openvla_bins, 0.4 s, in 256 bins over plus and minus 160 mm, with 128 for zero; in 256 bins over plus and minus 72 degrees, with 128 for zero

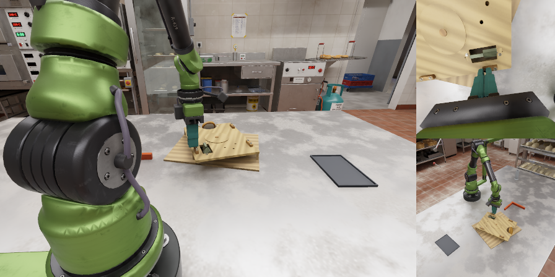R -45 10 570, 1 91 42, 26 40 -88, 5. Camera 314, -1 -90 -43

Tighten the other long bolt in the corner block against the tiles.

129 127 129 129 166 146 16
